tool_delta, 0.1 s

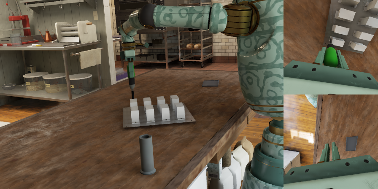R 537 205 1815, 0 100 0, -99 0 11, 9. L -71 291 1543, 1 100 0, 6 0 -100, 34. Base. Camera 476, -2 25 97, 100 7 0

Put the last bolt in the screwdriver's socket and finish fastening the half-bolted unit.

R500500500500500500501 L500500505501500500467 B500500500
